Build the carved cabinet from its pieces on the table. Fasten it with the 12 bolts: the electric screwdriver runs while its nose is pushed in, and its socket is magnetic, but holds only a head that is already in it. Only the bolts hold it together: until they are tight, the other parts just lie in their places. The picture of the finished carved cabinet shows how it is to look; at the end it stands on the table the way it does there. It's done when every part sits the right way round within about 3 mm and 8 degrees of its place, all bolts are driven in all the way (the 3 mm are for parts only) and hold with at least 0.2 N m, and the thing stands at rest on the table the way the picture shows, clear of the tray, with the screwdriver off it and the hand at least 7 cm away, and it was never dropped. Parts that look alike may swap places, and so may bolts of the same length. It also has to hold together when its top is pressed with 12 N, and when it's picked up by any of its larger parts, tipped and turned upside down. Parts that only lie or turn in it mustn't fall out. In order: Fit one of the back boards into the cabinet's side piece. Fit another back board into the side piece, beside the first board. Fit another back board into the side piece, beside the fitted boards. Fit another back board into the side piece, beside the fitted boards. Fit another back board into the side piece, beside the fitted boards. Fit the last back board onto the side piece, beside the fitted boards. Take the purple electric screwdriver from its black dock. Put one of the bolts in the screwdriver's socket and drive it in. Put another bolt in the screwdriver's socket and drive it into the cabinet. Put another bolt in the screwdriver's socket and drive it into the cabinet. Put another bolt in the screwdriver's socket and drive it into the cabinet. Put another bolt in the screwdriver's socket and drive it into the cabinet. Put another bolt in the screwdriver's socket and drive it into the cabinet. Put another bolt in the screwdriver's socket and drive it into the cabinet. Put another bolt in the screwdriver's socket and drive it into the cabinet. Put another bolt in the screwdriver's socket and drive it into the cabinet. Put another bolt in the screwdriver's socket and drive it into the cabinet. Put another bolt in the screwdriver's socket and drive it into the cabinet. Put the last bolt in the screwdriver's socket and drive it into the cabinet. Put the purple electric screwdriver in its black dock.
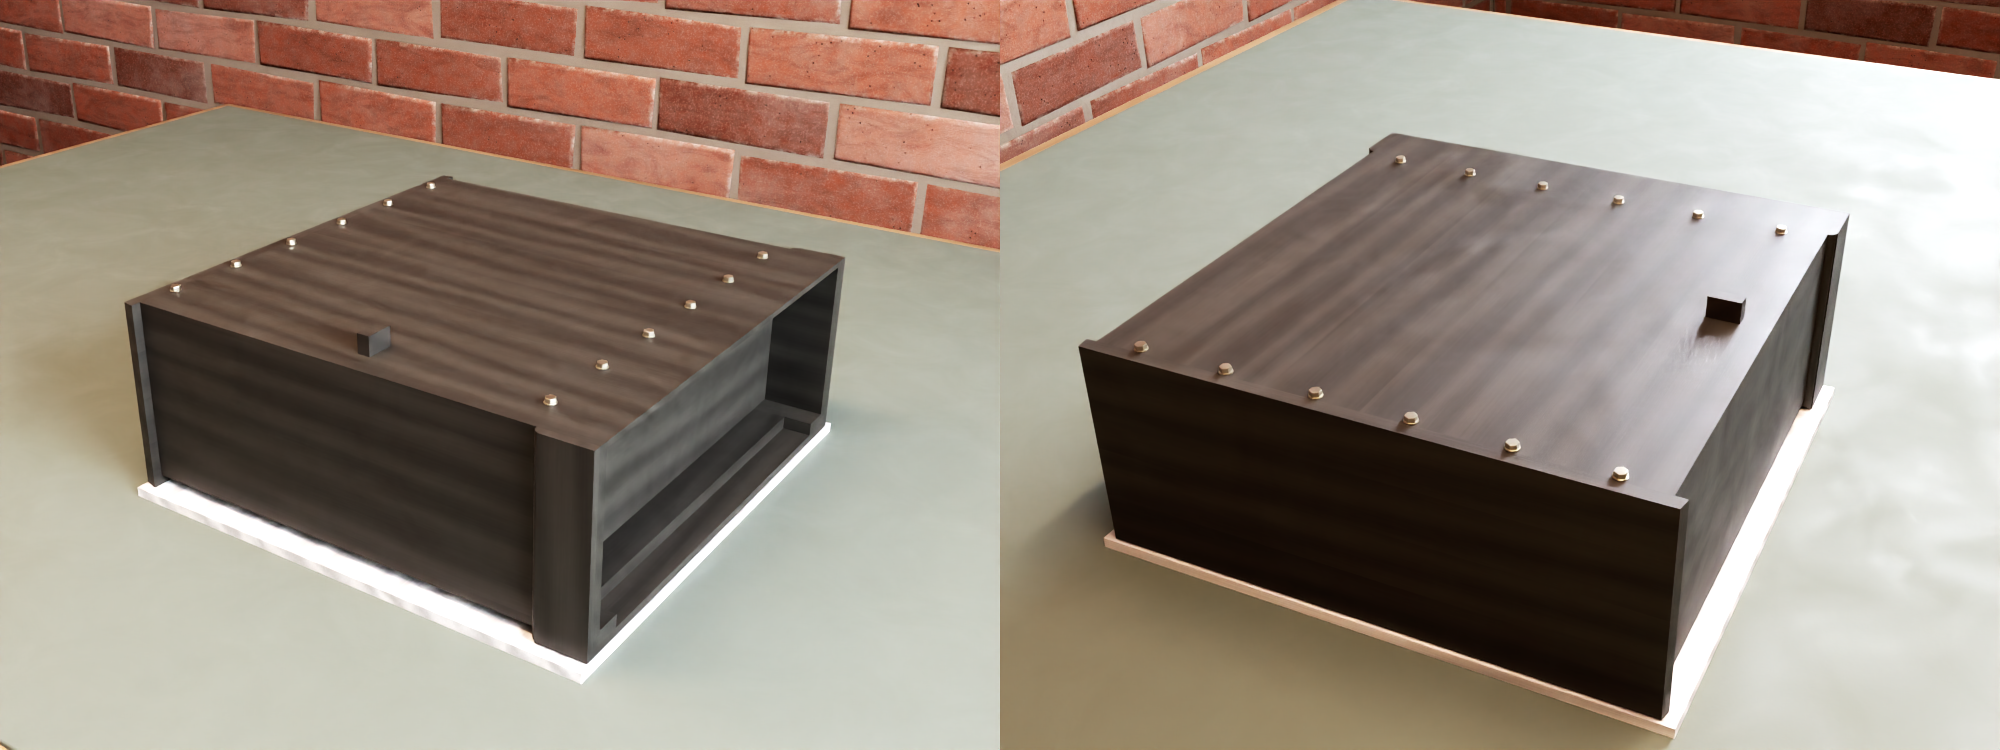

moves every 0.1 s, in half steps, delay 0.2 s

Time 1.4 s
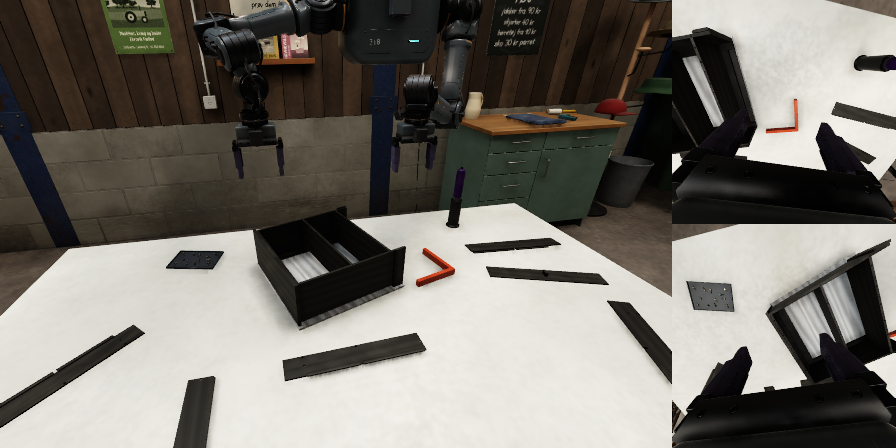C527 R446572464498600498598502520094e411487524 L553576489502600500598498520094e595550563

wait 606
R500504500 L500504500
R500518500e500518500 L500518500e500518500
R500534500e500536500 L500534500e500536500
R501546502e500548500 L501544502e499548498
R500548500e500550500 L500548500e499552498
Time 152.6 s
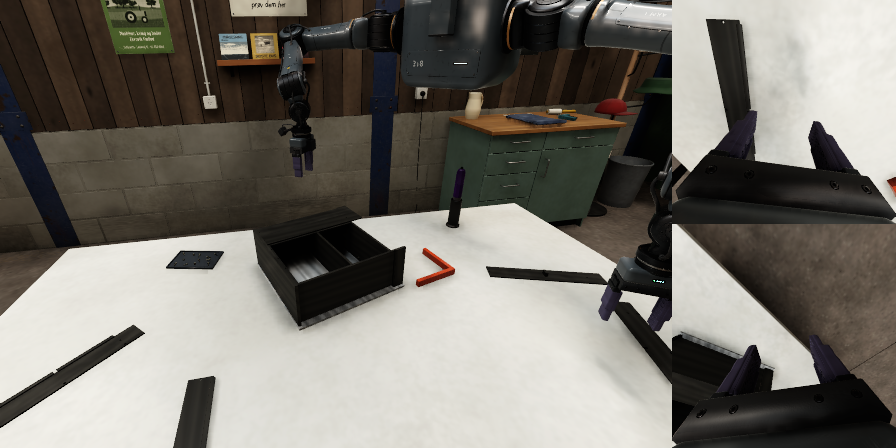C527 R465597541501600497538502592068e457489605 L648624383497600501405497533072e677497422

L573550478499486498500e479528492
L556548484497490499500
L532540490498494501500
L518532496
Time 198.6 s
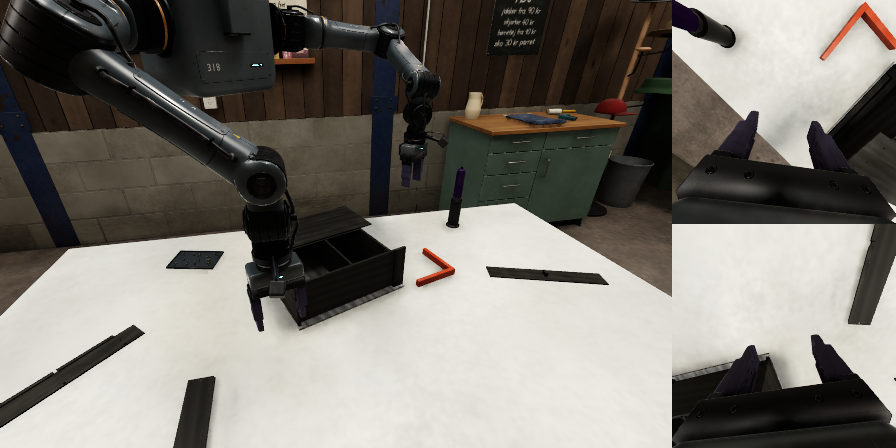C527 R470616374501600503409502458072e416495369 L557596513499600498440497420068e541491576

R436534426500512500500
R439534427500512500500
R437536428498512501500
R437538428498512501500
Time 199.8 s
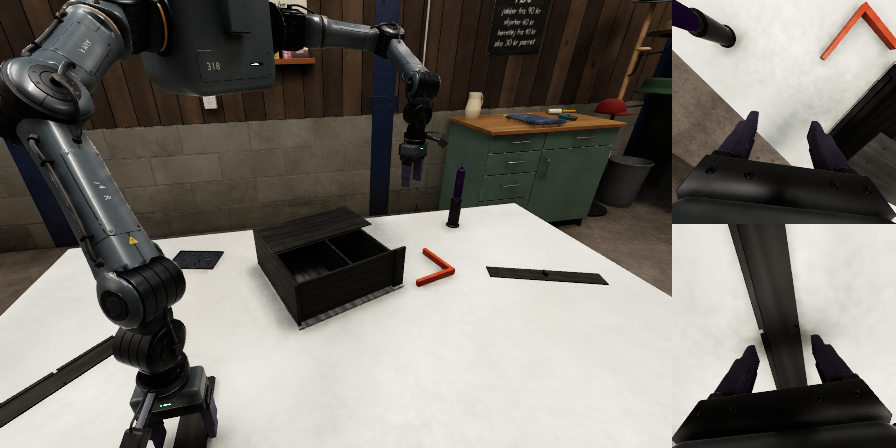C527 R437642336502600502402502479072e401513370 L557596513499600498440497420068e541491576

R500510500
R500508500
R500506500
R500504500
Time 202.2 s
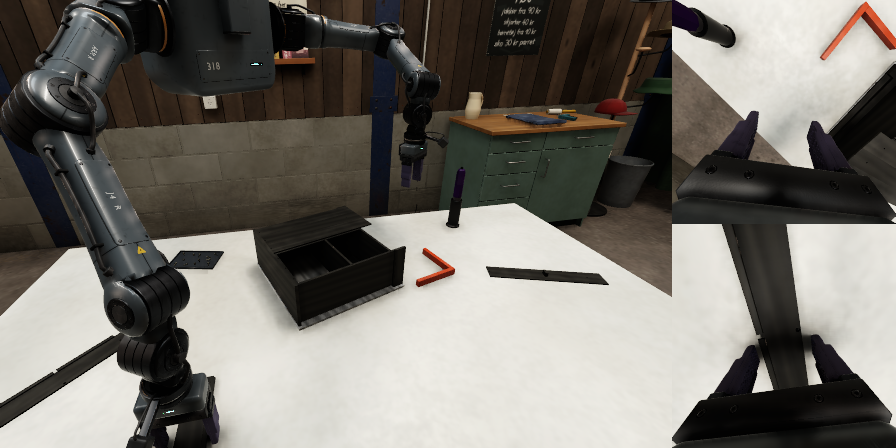C527 R437645336502600503402502479072e403517372 L557596513499600498440497420068e541491576

hold
hold
hold
hold
hold
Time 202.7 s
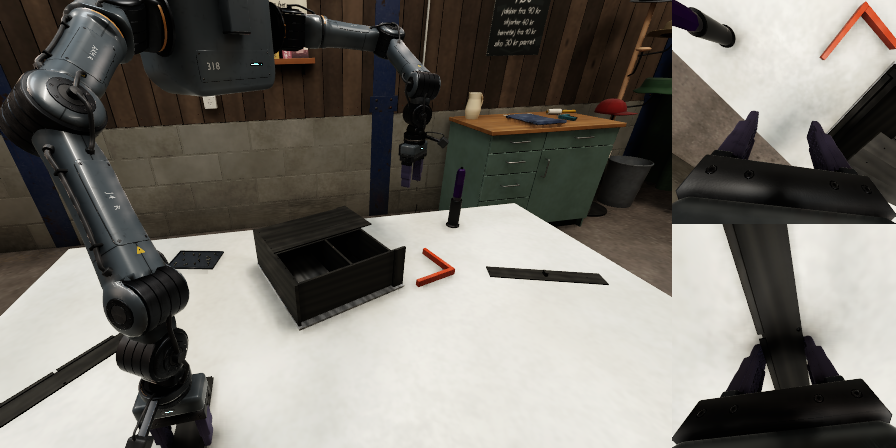C527 R437645336501600502402502479053e403517372 L557596513499600498440497420068e541491576

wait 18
R503500501
R503484501
R503462503
R506440513503498497500e471444476
R517428528508494493500
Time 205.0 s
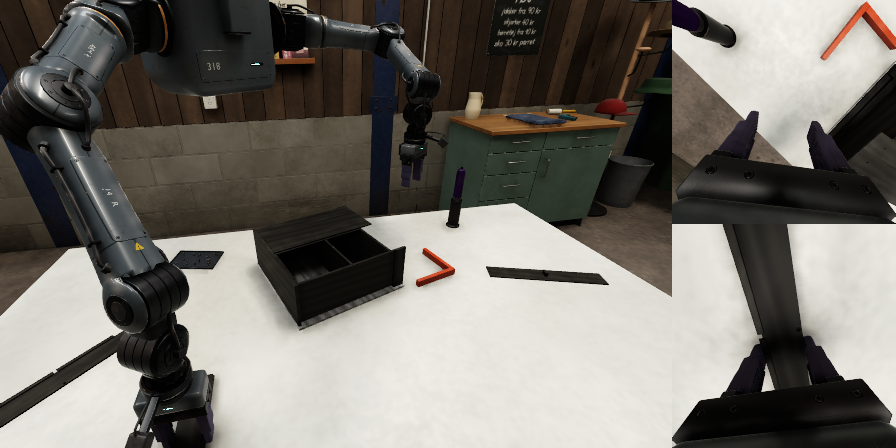C527 R437643336502600502402502479053e402516371 L558596513499600498440497420068e541491576

R531430551517490488500
R544438572524488482500
R550444583526486477500
R551448586529482474500
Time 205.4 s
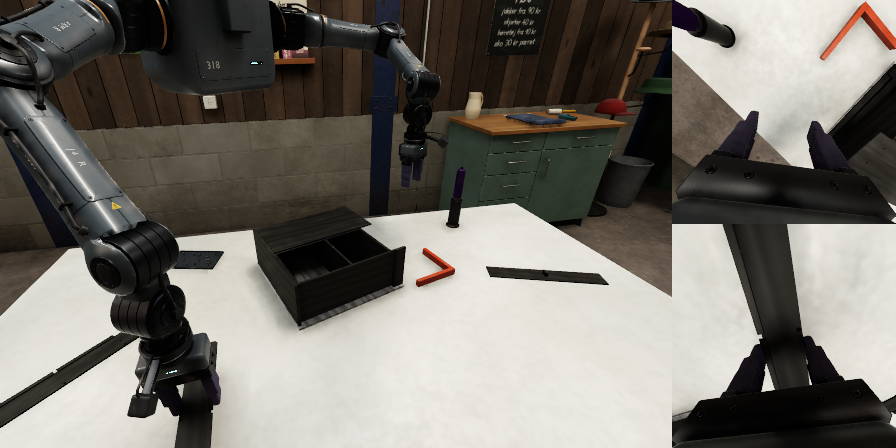C527 R441630343507599509404509475053e394504366 L557596513499600498440497420068e541491576

R553452586531482471500
R555452585530484469500 L499498496500500500504
R553454586528484470500 L491494484498500501500
R551454586527484468500 L478490465493500504500
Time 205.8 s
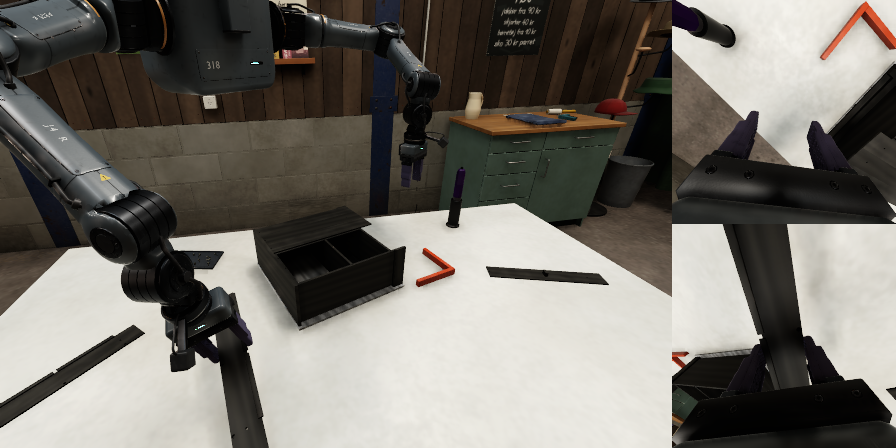C527 R454616364525591534413536467053e386499365 L557596513499600498440497420068e541491576

R552452588527484466500e487502500 L463484445482500514500
R552450588527486466500 L453478427470500524500
R552448588525488467500 L447474421462500531500
R549448587524488465500 L444470413454500534500
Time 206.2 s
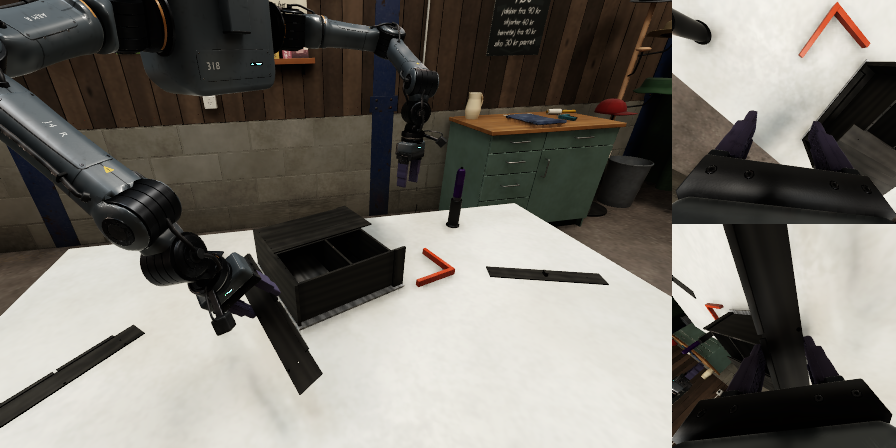C527 R466605384540574554429562467053e383499365 L551593503491599488440485421072e541491575

R549450585524490463500 L442468412451500537500e490514516
R551450586524490463500 L444466411449500538500
R551448586524492463500 L446464412449500538500
R548450583524494463500 L445464415451500537500
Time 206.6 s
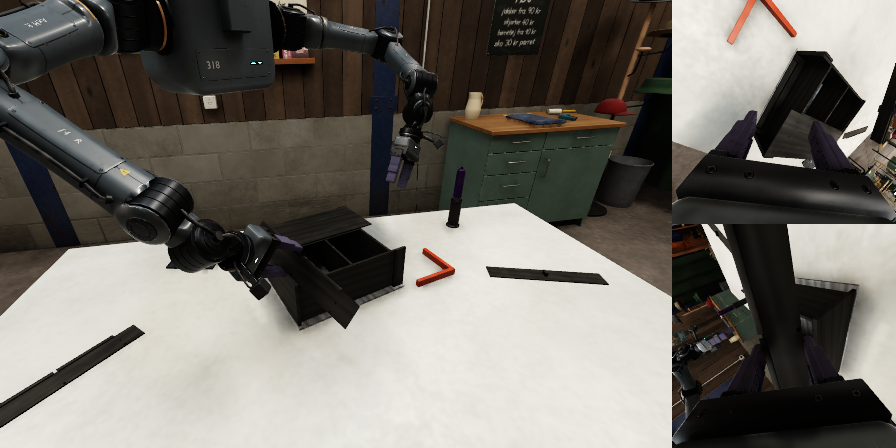C527 R476593403551550570451584476053e381503366 L539585484467583456450445434072e539494578

R547448579521494462500 L443462415449500538500
R549448579521496462500 L445462415450500539500
R548448577520498464500 L448460418451500537500
R546450576517498469500 L450460424453498536500e490564470
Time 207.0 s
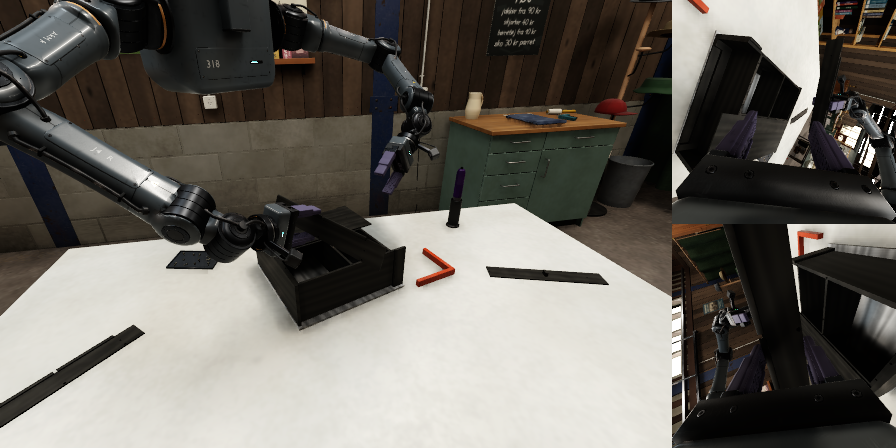C527 R487581422557521579478597489053e384511368 L527577465448549430470413461072e538502577

R539458569512500477500e529534512 L454466431461498529500
R534466558508502487500 L461472439471500522500
R526474542504500492500 L472480452483500512500
R518484530 L481488468491498505500
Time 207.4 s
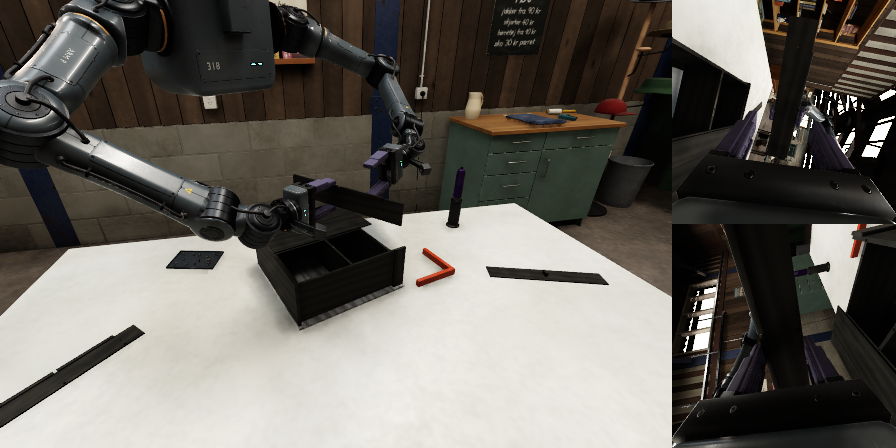C527 R497571438558500581499600500053e390520372 L517569449440512421492401491072e536515570

R509492516 L491494484
hold
hold
hold
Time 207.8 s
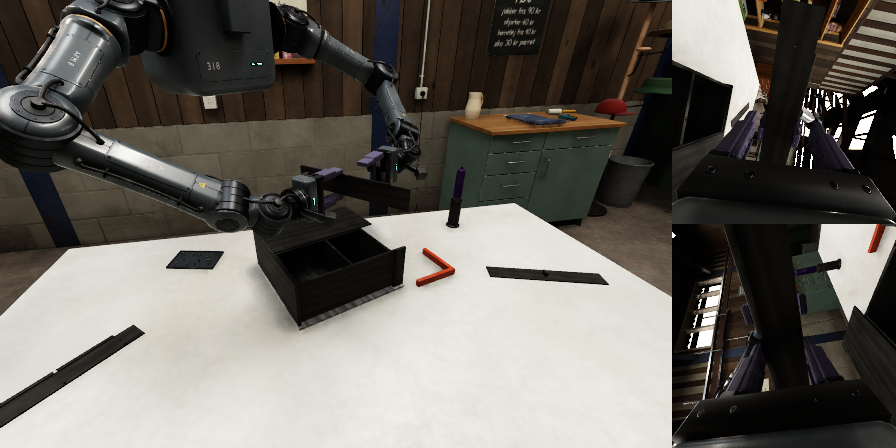C527 R500568444558498581501600501053e393522373 L513567443440505420496400497072e535521566

hold
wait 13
L497500497
L492502488
L484502478
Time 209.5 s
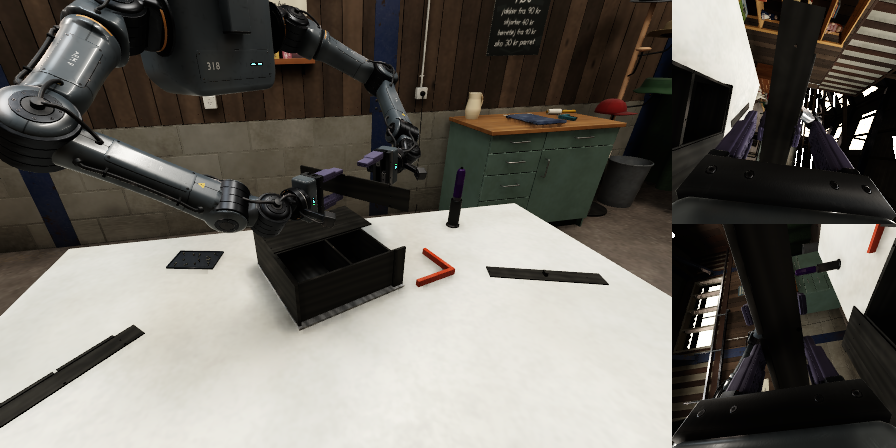C527 R500568443558498581501600501053e393522373 L513567443441505420496400497072e535521566

L480502471
L480504471499500498500
L484504478
L491502486
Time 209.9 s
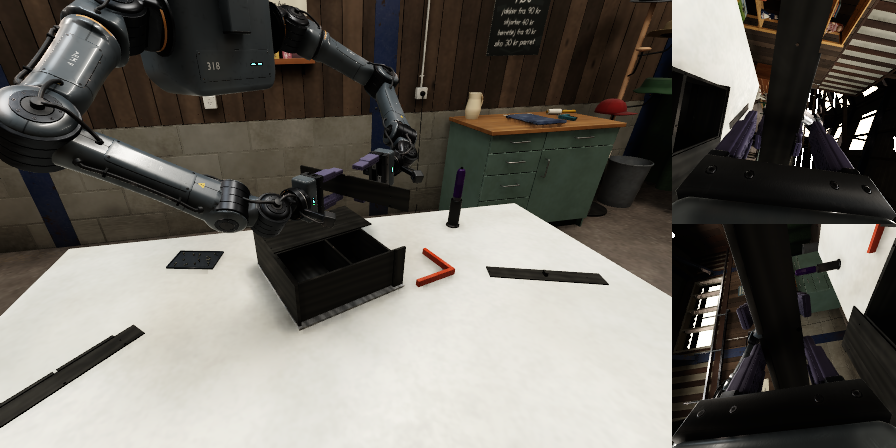C527 R500568443558498581501600501053e393522373 L510568438440505420496400497072e535522562

L496500493
hold
hold
hold
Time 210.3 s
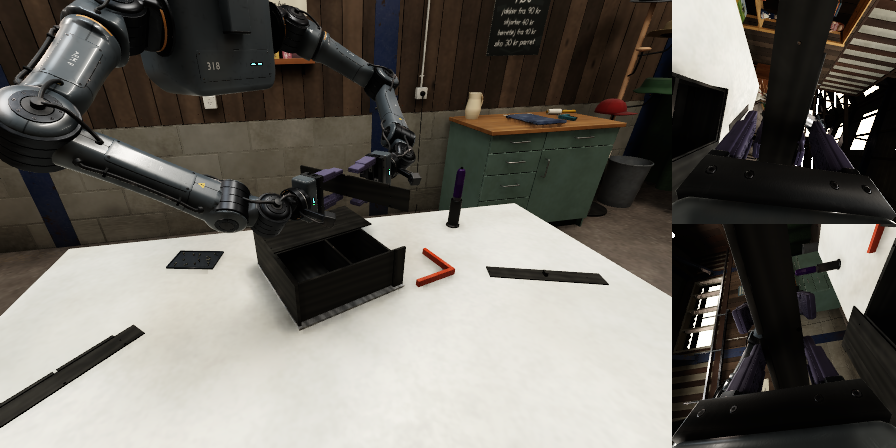C527 R500568443558498581501600501053e393522373 L508568435440505420496400497072e535524559

L500500500500500500470
hold
L501500502
hold
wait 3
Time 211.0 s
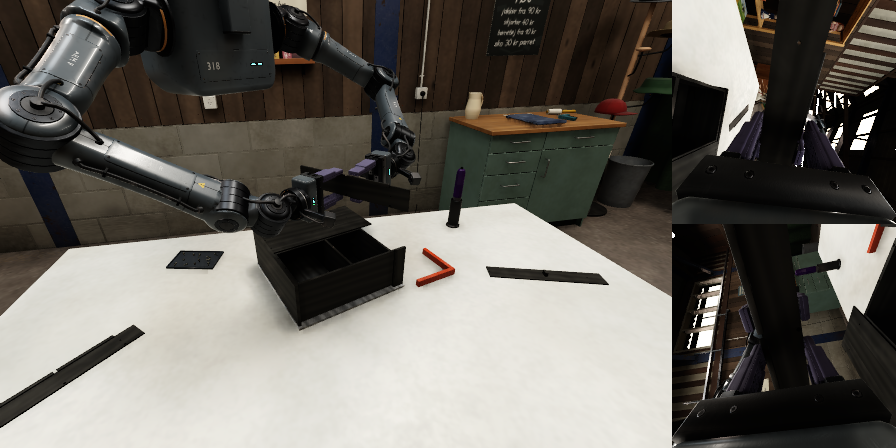C527 R500568443558498581501600501053e393522373 L508568435441505420496400497054e535524560

hold
hold
hold
hold
R500500500500500500515
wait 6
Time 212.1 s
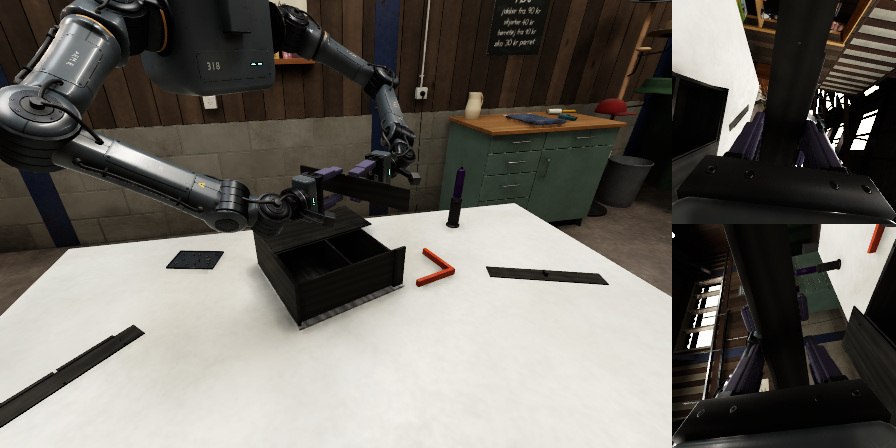C527 R500568443558498581501600501058e393522373 L508568435440505420495400497054e535524560

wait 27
R497500497 L498504501502500499500
R486500482 L493516504511500501500
R471500463 L488526508521500501500
R459502444497500503500 L486530509534500502500
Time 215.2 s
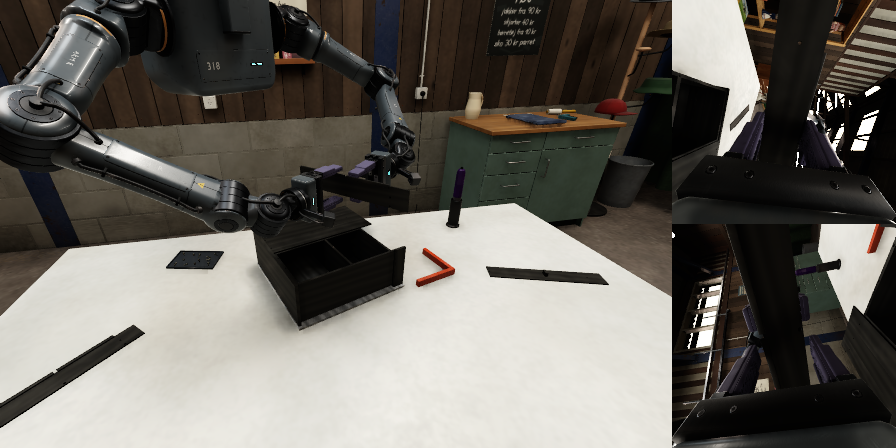C527 R499568443558498581501600501068e393522373 L508569435440506420495400495054e535524559

R451508432489500510500 L486532509542498501500
R446516425473500521500 L489532510548496499500
R442526424459500530500 L489532510550494499500
R442534424454500534500 L491530511552492498500
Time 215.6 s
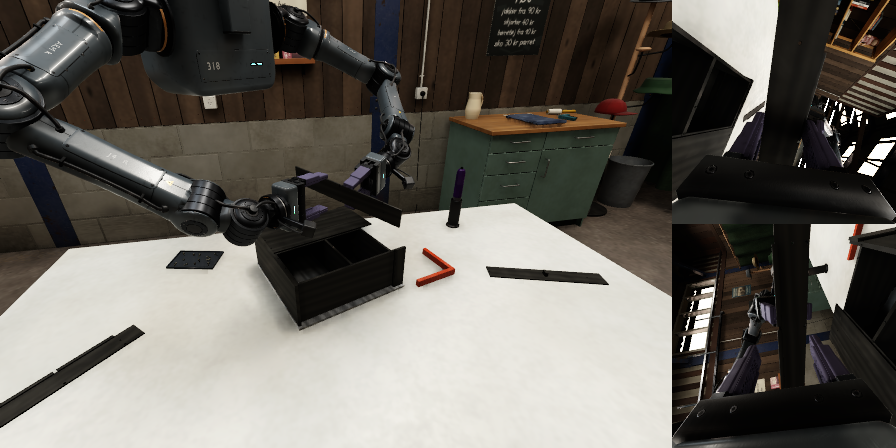C527 R490569430558507581495600494068e384516370 L505576437441527424497405468054e536520559

R442538424453498536500e475428487 L489530512552490498500
R442540424451498537500 L492530513551486496500
R443540422449500538500 L492530513549484497500
R442540424450500539500 L490532516549482495500
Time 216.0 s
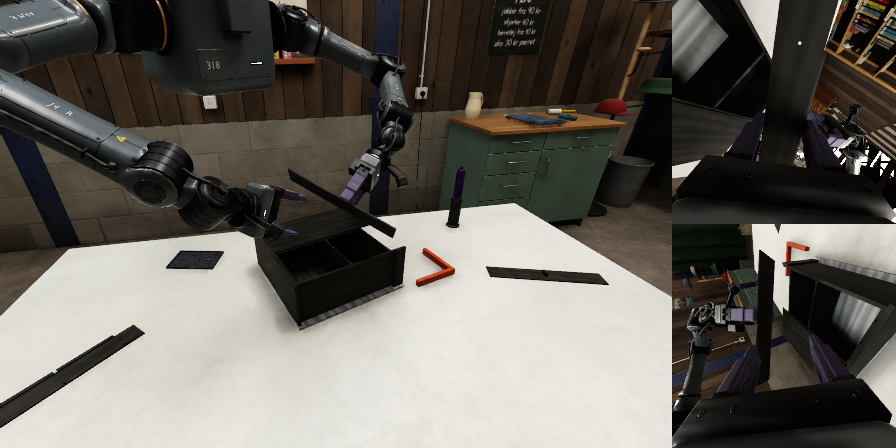C527 R477577413551548571471588461068e375499366 L502583440447556436501425434054e539515555

R441536422450498539500 L492530515548482493500e509482443
R441536420452498539500e519472494 L494528513548480491500
R442534418451500537500 L494526513546478487500
R442532418449500538500 L492528513546476485500
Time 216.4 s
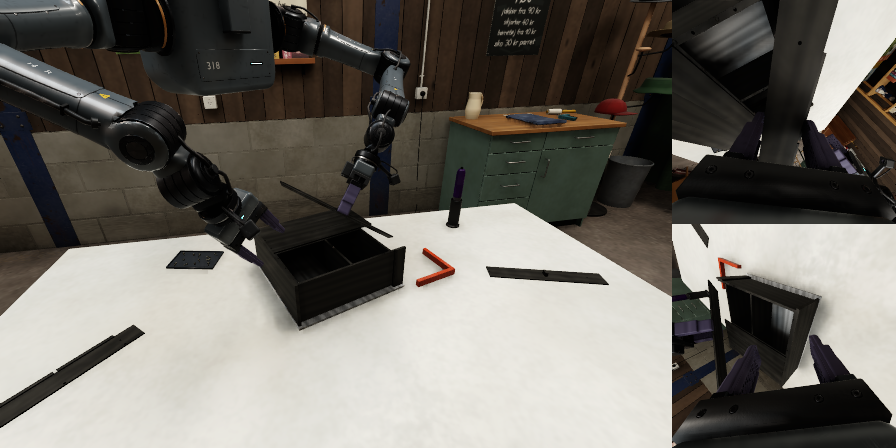C527 R464586395532583546450556434068e374491365 L501590442458578455509454412054e541512545

R441530420453500536500 L494528514544474486500
R447524427461500529500 L494526514543474484500
R454522437471500522500 L494526514540474481500
R466516454485500511500 L492526513539474479500
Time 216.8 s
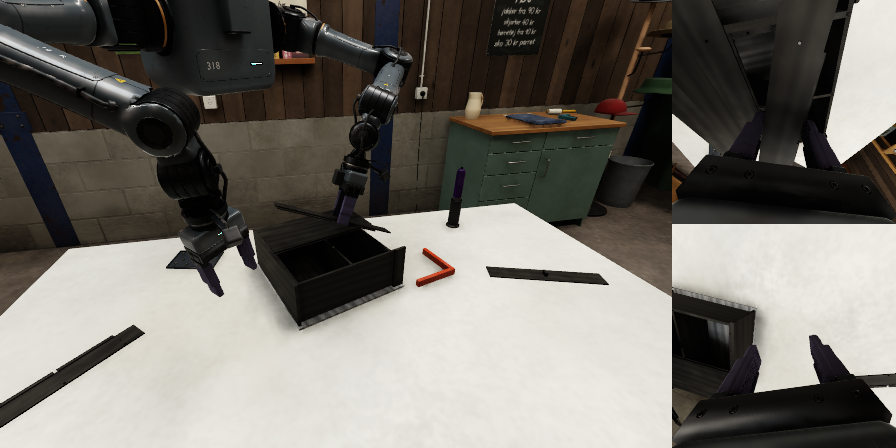C527 R451593378508599513440515421068e379487364 L499596446473594478524485404054e540510529

R477510474493500504500e498496501 L494528514537474478500e463484407
R488506489 L495528512532474477500e462472409
L497528511525478481500e463476424
R502500499 L498524507515488489500
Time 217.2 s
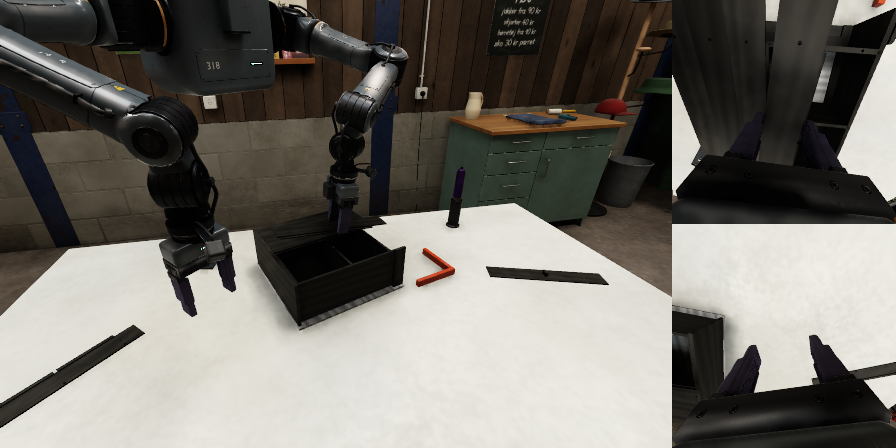C527 R444596369500600503440502420068e380487363 L498602449491600503543507410054e533508510

L499520504e484494478
L499518503502500499500
L500514500e497494490
L498510501
